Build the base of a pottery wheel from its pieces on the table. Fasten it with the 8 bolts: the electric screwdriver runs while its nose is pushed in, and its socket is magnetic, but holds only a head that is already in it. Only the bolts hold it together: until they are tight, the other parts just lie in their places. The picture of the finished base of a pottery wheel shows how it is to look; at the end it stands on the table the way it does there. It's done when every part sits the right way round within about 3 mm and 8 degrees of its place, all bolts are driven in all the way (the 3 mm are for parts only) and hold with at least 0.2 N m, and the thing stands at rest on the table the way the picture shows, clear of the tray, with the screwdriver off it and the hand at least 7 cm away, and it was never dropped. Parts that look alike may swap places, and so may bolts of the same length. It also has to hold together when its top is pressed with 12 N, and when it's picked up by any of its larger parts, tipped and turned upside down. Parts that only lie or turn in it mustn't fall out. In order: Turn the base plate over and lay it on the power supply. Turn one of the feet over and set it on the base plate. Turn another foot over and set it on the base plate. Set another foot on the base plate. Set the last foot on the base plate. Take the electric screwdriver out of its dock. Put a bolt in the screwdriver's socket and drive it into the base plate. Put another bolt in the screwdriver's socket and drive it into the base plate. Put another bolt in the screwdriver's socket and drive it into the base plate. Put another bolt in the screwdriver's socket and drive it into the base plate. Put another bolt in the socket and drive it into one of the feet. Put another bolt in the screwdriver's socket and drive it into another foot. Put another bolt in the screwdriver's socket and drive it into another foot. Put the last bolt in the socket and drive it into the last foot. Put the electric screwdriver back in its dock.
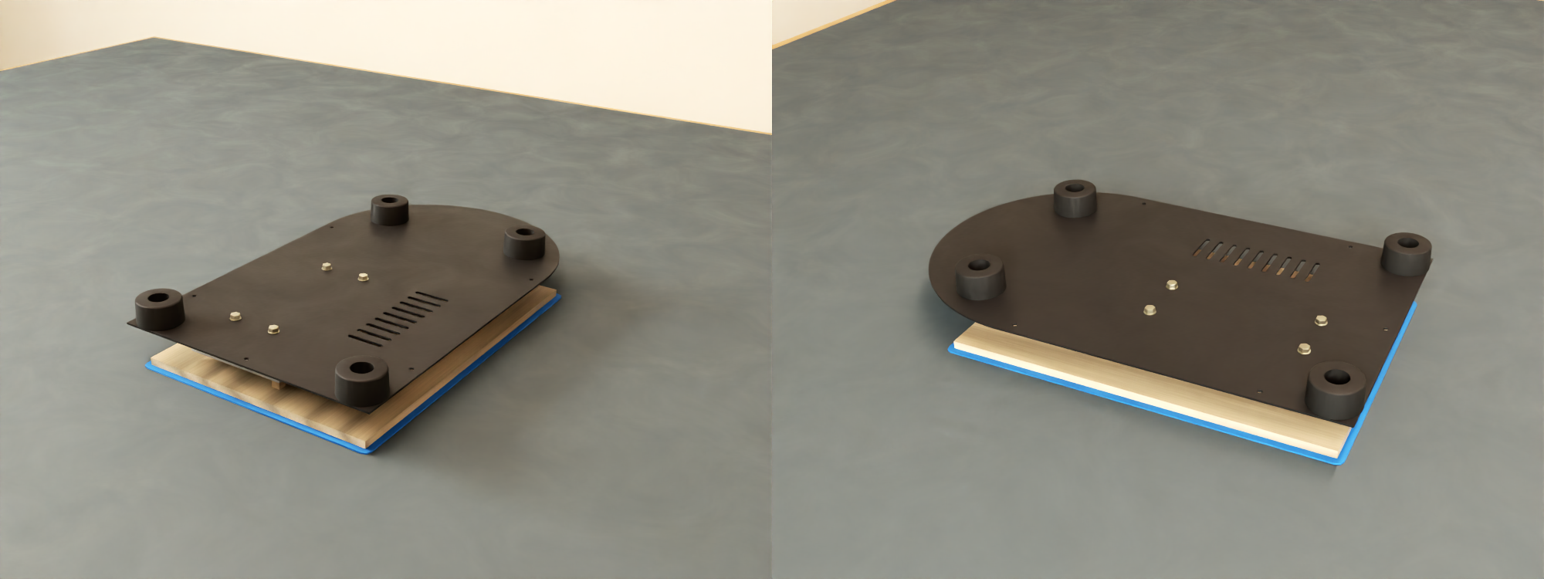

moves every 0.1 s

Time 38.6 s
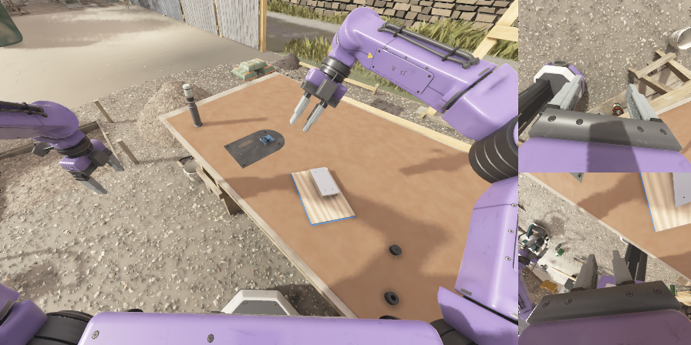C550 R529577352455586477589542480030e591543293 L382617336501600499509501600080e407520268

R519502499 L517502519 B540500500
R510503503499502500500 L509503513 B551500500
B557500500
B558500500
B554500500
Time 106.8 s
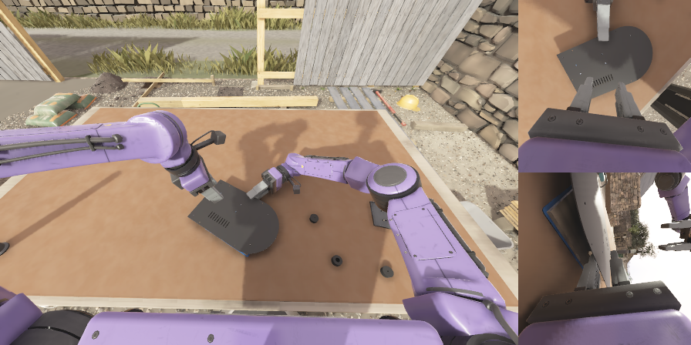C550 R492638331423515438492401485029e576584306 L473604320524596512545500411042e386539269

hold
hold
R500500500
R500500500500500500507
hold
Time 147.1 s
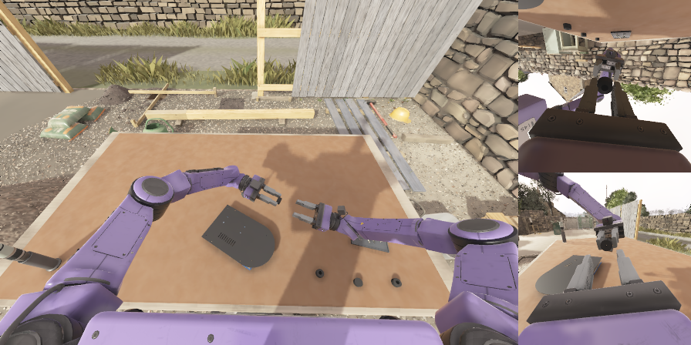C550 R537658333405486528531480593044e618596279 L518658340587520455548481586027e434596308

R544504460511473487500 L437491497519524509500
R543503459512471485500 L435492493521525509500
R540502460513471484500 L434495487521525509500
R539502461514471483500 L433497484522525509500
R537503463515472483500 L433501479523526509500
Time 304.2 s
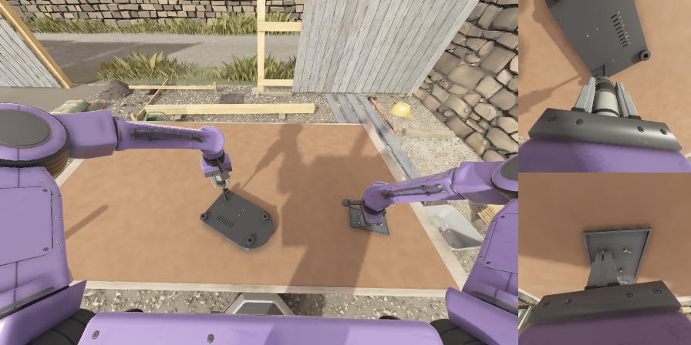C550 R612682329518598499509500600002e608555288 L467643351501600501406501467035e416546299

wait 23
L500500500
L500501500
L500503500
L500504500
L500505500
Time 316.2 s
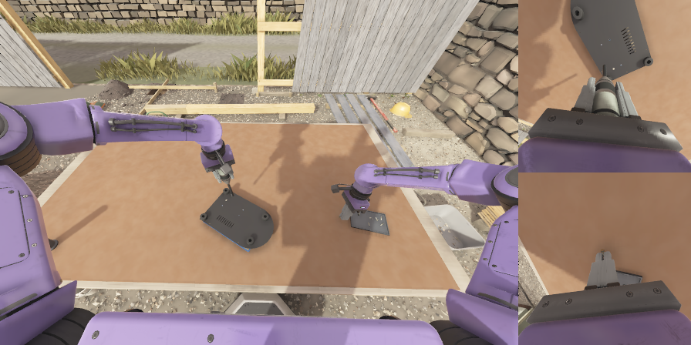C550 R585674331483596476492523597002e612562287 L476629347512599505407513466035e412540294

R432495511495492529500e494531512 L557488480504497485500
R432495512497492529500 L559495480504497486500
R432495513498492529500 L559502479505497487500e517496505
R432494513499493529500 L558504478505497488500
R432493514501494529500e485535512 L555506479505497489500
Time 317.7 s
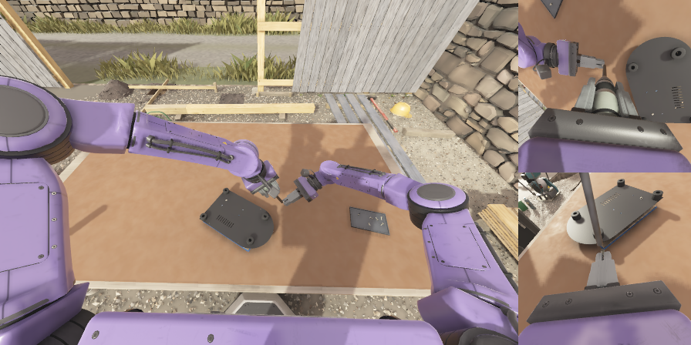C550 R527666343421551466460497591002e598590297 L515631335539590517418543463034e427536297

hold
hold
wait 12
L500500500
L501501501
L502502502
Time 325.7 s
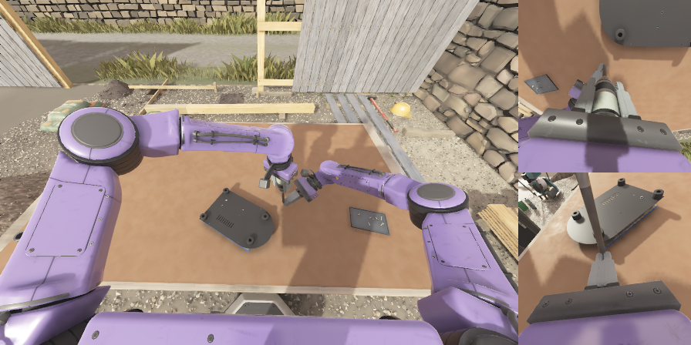C550 R527666343421551466459498591001e598590297 L522631338516599506426508567034e440551306

R500500500500500500515
R500500500500500500509
hold
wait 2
R502498501 L499497500
R507496502 L499494499
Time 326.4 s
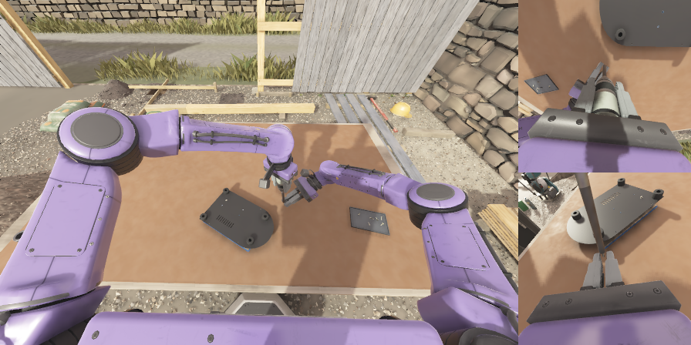C550 R527666343421551466459498591010e598590297 L522631338517598506426509567034e439551306

R517495504507495500500 L494492499500496500500
R529497504517489500500 L487492499498491501500
R539501503528481500500 L473494498496481502500
R546504502536475500500 L459496497494471503500e478484491
R551506500539470500500 L447500495493463504500
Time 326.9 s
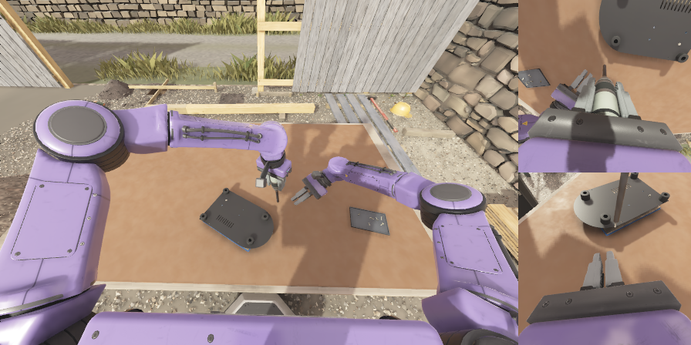C550 R538666344427560467444475579010e603587295 L515629337514599505415509552034e435547304

R553505499540467500500 L440503494492458505500
R556505497539464500500 L438507492493456505500e471481485
R558505495538462500500e527496477 L437511491494455505500
R560505493537460499500 L442514490495457506500
R561505492535459499500 L448516491496460506500
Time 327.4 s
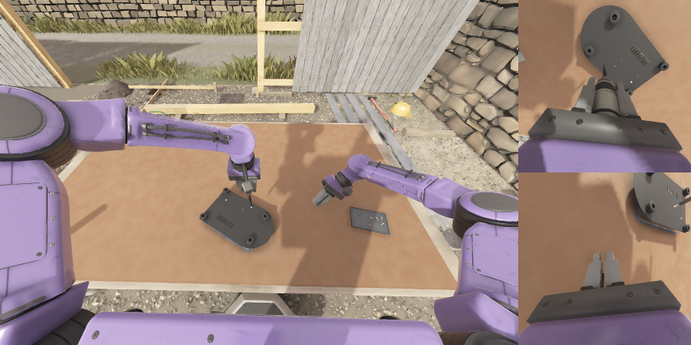C550 R563668343442577473418445519010e615583286 L492631335505600502400505493034e423539297

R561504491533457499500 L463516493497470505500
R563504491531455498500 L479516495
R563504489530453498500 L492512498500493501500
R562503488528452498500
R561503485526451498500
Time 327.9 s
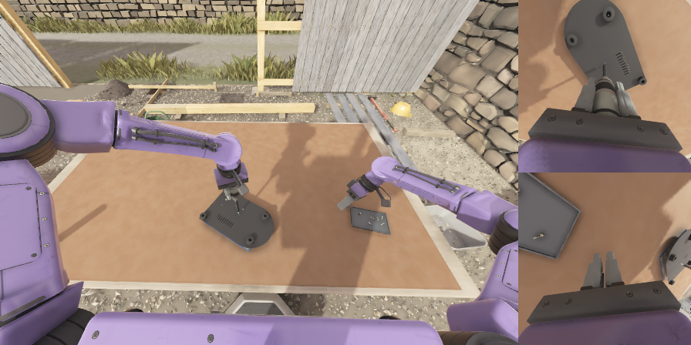C550 R589669339459589480431455443010e624582275 L482637334501600500406501467034e422537295

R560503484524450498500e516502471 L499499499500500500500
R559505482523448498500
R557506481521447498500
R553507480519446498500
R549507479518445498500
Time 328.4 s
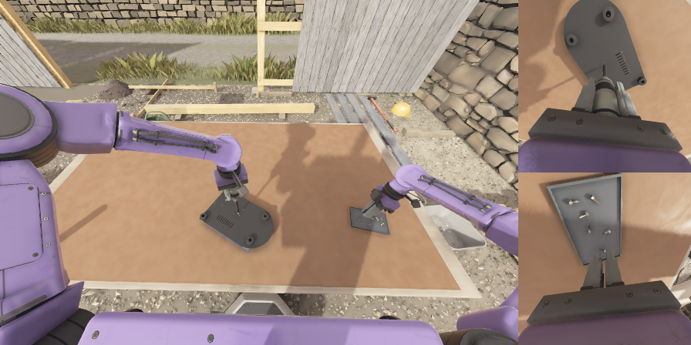C550 R613672332474596486491483402010e630583264 L482638334501600500406501467034e422537296

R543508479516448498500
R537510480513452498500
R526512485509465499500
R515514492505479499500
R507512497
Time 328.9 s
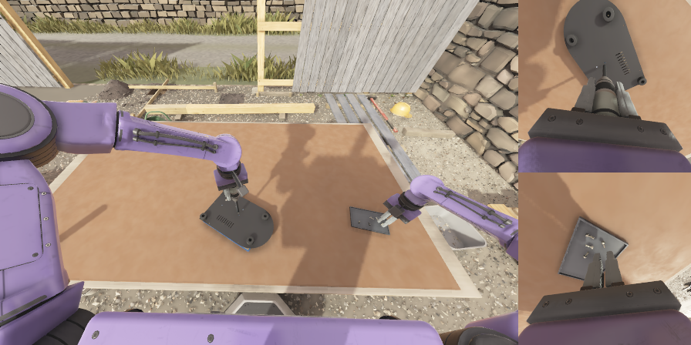C550 R627677326484598490549500413010e632583257 L482638334501600500406501467034e421537296

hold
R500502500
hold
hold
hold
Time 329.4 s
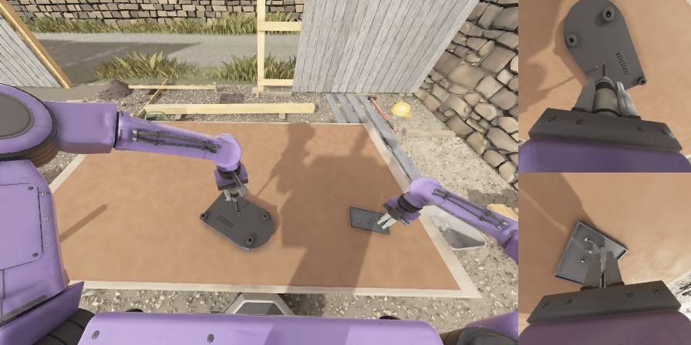C550 R628678326484598490551500414010e632584257 L482638334501600500406501467034e422537296

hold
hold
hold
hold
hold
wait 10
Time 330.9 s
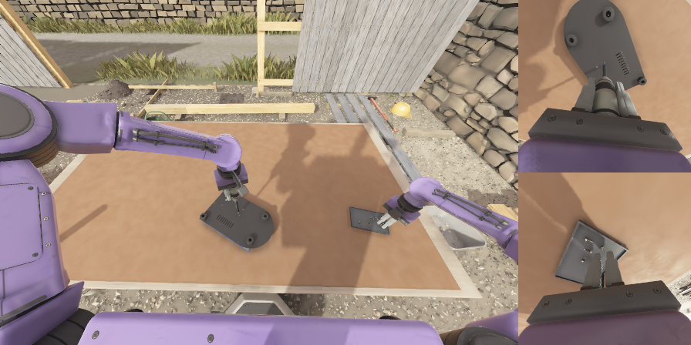C550 R628678326484598490551500414010e632584257 L482638334501600500406501467034e422537296

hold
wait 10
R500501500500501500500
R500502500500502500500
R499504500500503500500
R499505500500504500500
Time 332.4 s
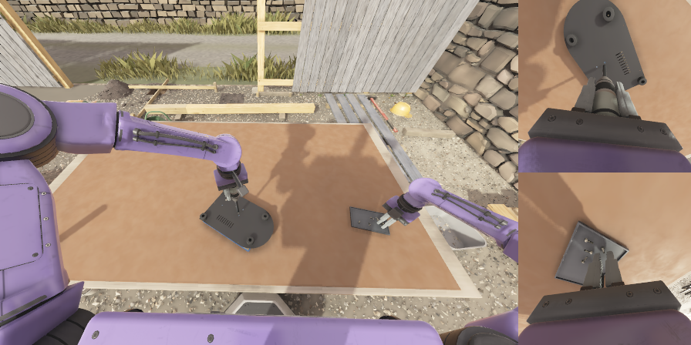C550 R628679326484598491549500413010e632584258 L482638334501600500406501467034e422537296

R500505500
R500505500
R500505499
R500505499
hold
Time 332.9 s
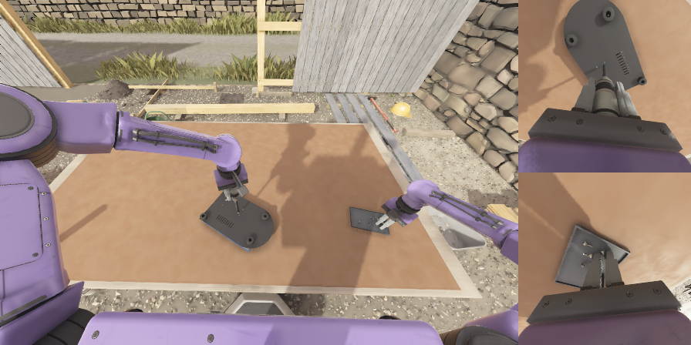C550 R628681326484598491548500412010e632584258 L482638334501600500406501467034e422537296

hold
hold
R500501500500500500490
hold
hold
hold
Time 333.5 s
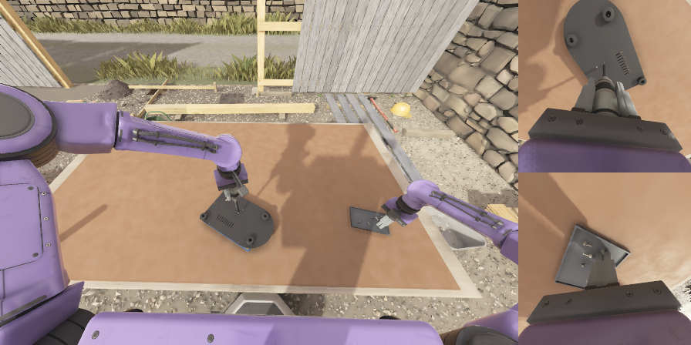C550 R628681326484598491548500412002e632584259 L482638334501600500406501467034e422537296

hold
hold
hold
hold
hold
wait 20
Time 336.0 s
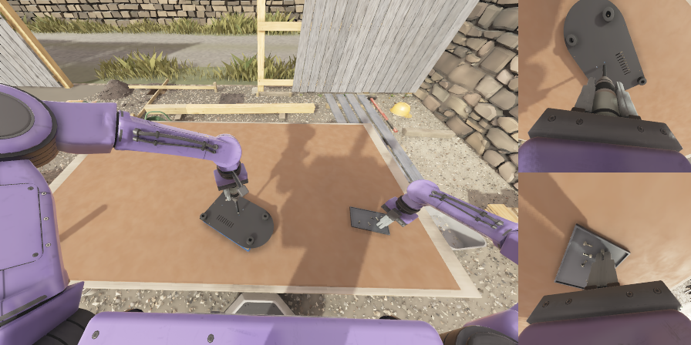C550 R628681326484598491548500412002e632584259 L482638334501600500406501467034e422537296

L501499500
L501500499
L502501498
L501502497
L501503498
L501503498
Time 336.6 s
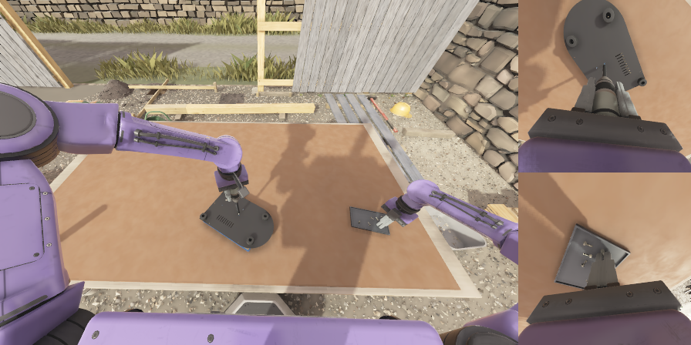C550 R628681326484598491548500412002e632584259 L483639333501600500406501467034e422537296

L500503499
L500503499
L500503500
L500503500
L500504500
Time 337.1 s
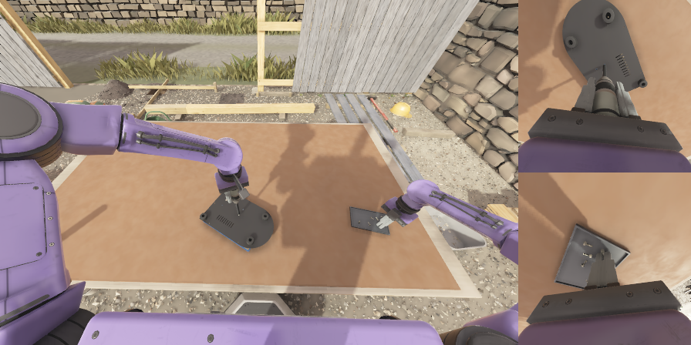C550 R628681326484598491548500412002e632584259 L483640333501600500406501467034e423538297

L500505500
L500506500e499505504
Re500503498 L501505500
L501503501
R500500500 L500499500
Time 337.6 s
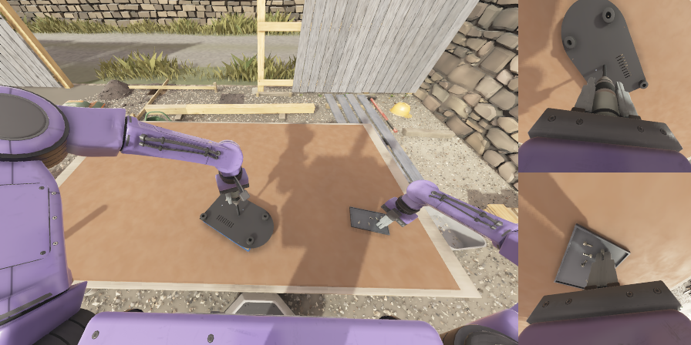C550 R628682326484598491548500412002e632585259 L483642333501600500406501467034e423539298

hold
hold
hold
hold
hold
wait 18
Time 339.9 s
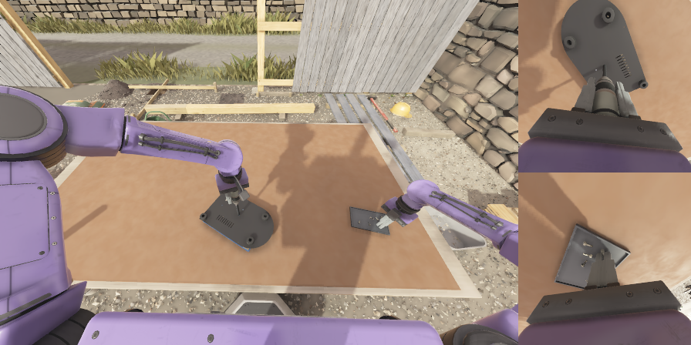C550 R628681326484598491548500412002e632585258 L483642333501600500406501467034e422539297

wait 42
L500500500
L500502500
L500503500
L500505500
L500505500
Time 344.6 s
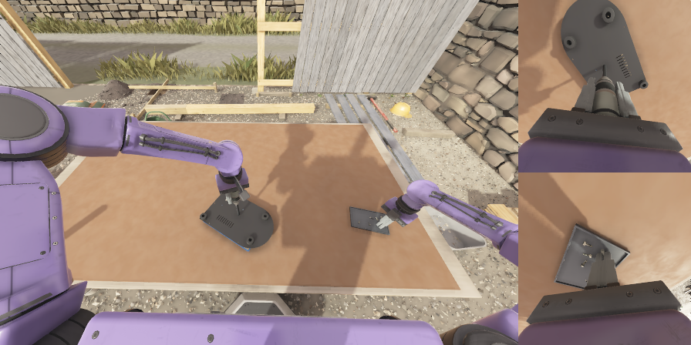C550 R628681326484598491548500412002e632585258 L483642333501600500406501467034e423539298

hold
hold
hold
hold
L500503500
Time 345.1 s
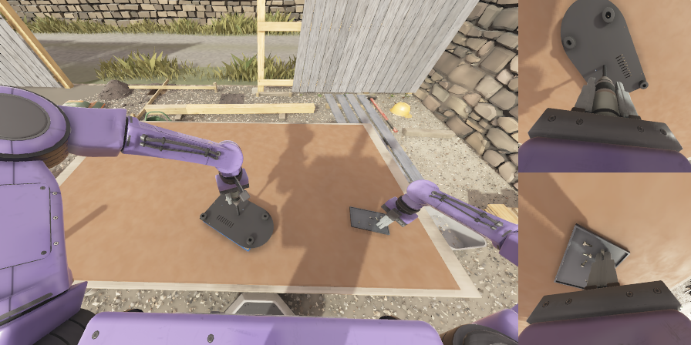C550 R628681326484598491548500412002e632585258 L483643333501600500406501467034e423539298

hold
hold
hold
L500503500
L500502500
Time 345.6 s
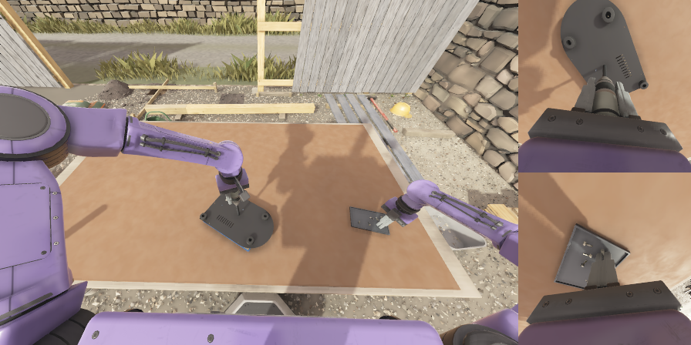C550 R628681326484598491548500412002e632585258 L483643333501600500406501467034e423539298

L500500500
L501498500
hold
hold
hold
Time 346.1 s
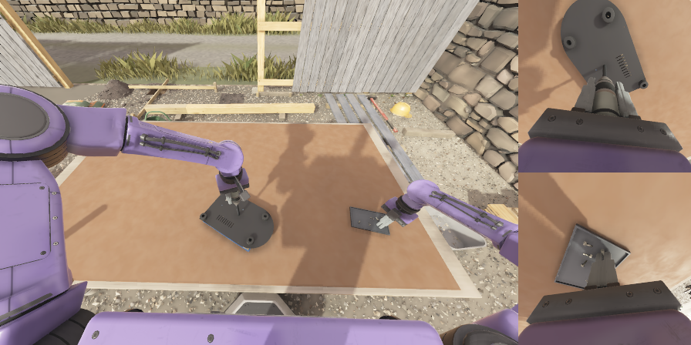C550 R628681326484598491548500412002e632585258 L483642333500600500406500467034e423539297

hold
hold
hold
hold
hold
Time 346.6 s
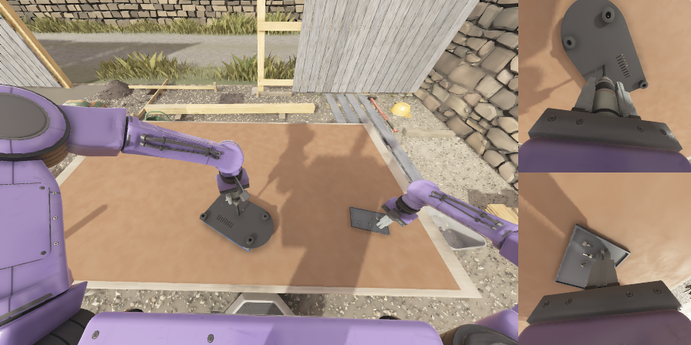C550 R628681326484598491548500412002e632585258 L483642333500600500406500467034e423539297

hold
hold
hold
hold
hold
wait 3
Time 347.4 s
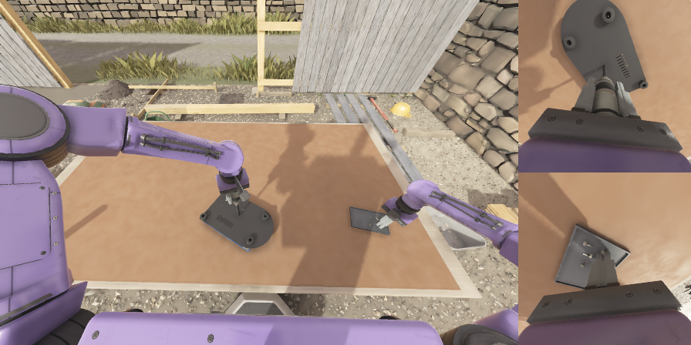C550 R628681326484598491548500412002e632585258 L483642333500600500406500467034e423539297

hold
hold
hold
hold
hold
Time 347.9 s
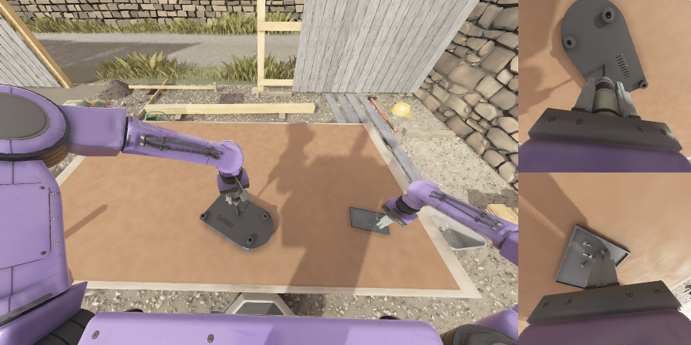C550 R628681326484598491548500412002e632585258 L483642333500600500406500467034e423539297

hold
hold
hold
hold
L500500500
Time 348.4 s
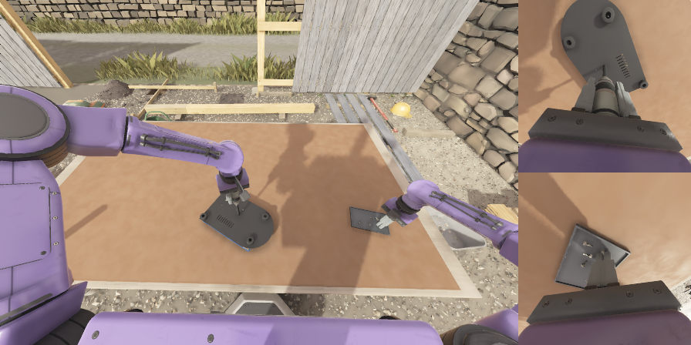C550 R628681326484598491548500412002e632585258 L483642333500600500406500467034e423539297

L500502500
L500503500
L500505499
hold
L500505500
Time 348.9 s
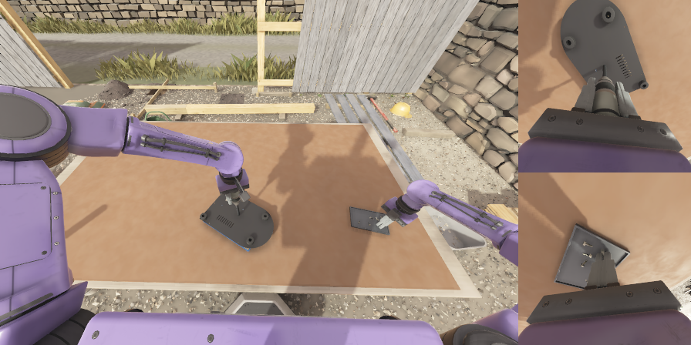C550 R628681326484598491548500412002e632585258 L483643333500600501406501467034e423539298

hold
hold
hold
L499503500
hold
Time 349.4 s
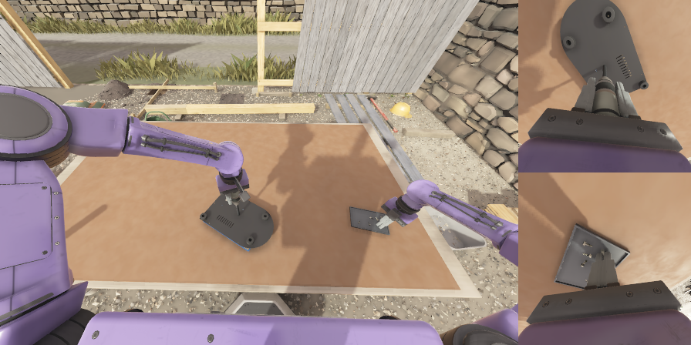C550 R628681326484598491548500412002e632585258 L483643333501600500406501467034e423539298

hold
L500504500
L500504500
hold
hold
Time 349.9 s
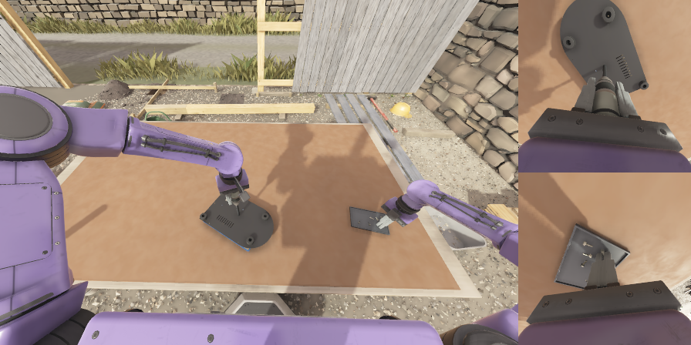C550 R628681326484598491548500412002e632585258 L483643333501600500406501467034e423539298

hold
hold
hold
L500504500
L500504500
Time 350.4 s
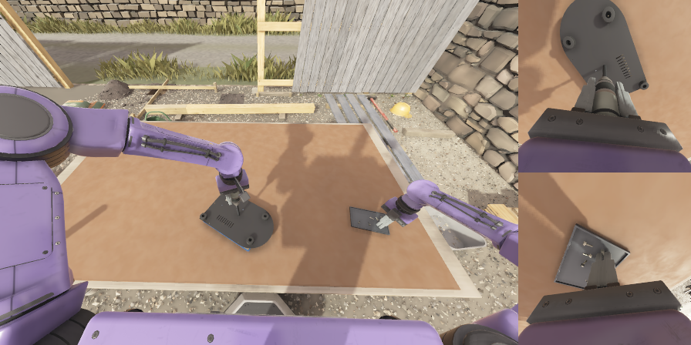C550 R628681326484598491548500412002e632585258 L483644333500600500406501467034e423539298

hold
hold
hold
hold
hold
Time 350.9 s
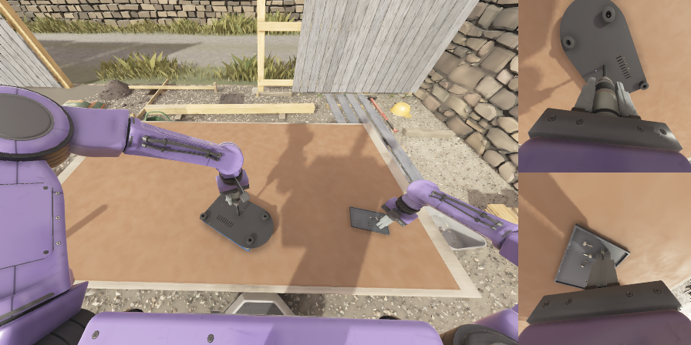C550 R628681326484598491548500412002e632585258 L483644333501600500406501466034e423539298

hold
hold
hold
hold
hold
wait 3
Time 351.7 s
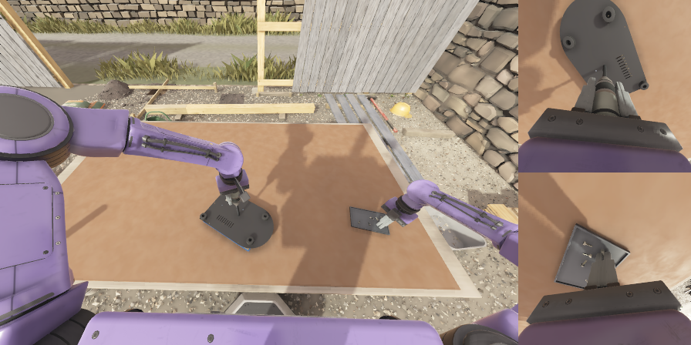C550 R628681326484598491548500412002e632585258 L483644333501600500406501467034e423539298

hold
hold
hold
hold
hold
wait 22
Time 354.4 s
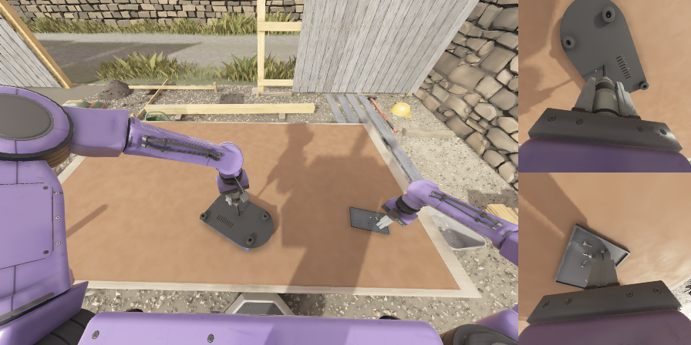C550 R628681326484598491548500412002e632585258 L483644333501600500406501467034e423539298

hold
hold
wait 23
R500499500 L500502500
R499493500499501500500 L500499500
R495488502498505501500 L500495500
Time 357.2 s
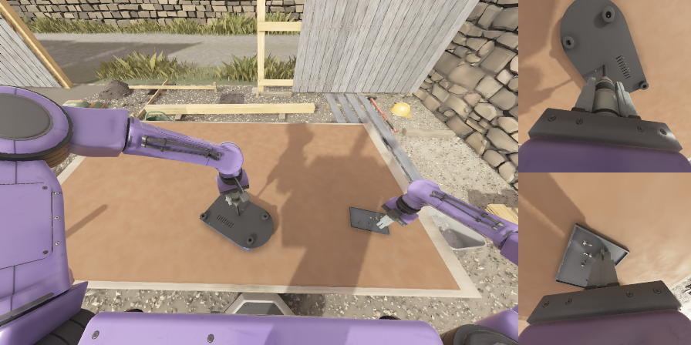C550 R628680326484598491547500412002e632585258 L483643333501600500406501467034e423539298

R484484505493515505500 L500489500
R472483508487526508500 L501481500501500498500
R460482510481535510500 L505467500501500496500
R453482510477541510500 L513461501502499492500
R448482511473543509500 L529460503504498485500e485492489
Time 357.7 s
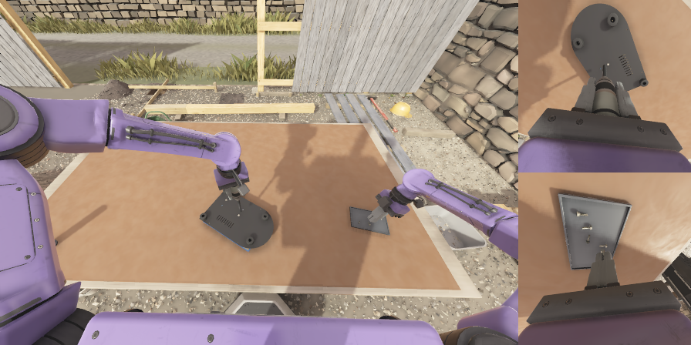C550 R614673329467592480507482402002e630584263 L485633333507600502406507466034e420535294

R445484511470544507500 L544467505507497479500
R443487512468543505500 L556480505508496477500e498503502
R441490511465543502500 L560492504508495479500
R438492511463542499500 L559501502507495481500e519504510
R436494509461542497500 L551506501507496485500
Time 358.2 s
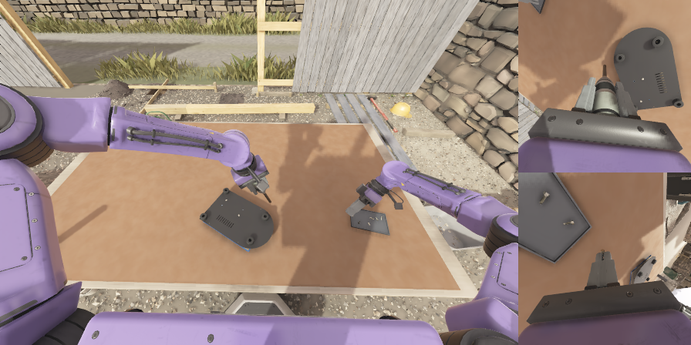C550 R589669333446577466455440434002e623585276 L508627335534593513414536463034e421535294

R434495508460541495500 L535509501505497490500
R434495507459541493500 L519510500
R433495507458540491500 L508507500
R433496508457539489500 L502504500
R433498509456538488500
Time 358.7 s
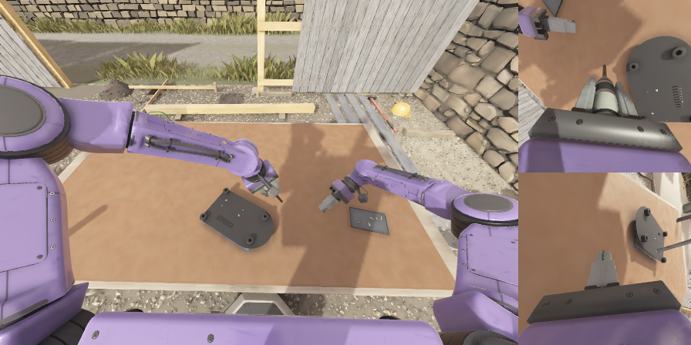C550 R561667336432562460429430512002e613585287 L515630335539590517418543463034e427536296

R434499510456538486500
R436500511456539485500e472503521
R438500510456538484500 Le498503501
R443500510458536485500
R450500509463532487500
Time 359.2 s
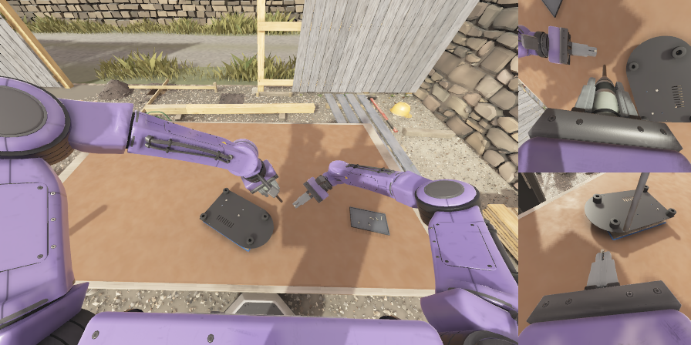C550 R535666340424552462444475579002e601586297 L515630335539590517418543463034e427536297

R462499508472524490500
R475499505481516493500
R487500503490509496500
hold
hold
